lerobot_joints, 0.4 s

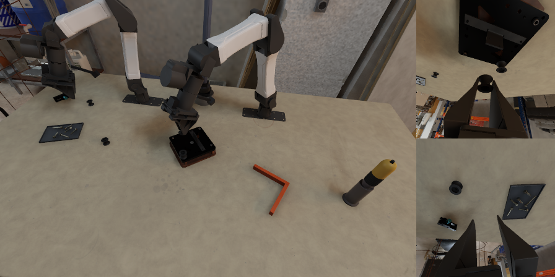R joints -57 -8 115 54 90 2, 208 -530 108, 18 -28 -94, 86 51 1, 43. L joints 46 15 89 46 91 1, 353 -5 124, 35 -35 -87, 70 71 0, 26. Camera 841 160 618, -68 -11 -73, -17 99 1
{"right_j1.pos": -57.3, "right_j2.pos": -8.2, "right_j3.pos": 115.0, "right_j4.pos": 53.9, "right_j5.pos": 90.2, "right_j6.pos": 1.9, "right_grip.pos": 58, "left_j1.pos": 46.4, "left_j2.pos": 15.0, "left_j3.pos": 89.1, "left_j4.pos": 46.3, "left_j5.pos": 90.7, "left_j6.pos": 1.5, "left_grip.pos": 35}

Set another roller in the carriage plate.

{"right_j1.pos": -68.4, "right_j2.pos": -12.3, "right_j3.pos": 122.1, "right_j4.pos": 51.0, "right_j5.pos": 90.6, "right_j6.pos": 2.2, "right_grip.pos": 58, "left_j1.pos": 53.8, "left_j2.pos": 17.9, "left_j3.pos": 88.5, "left_j4.pos": 42.6, "left_j5.pos": 90.7, "left_j6.pos": 1.1, "left_grip.pos": 21}
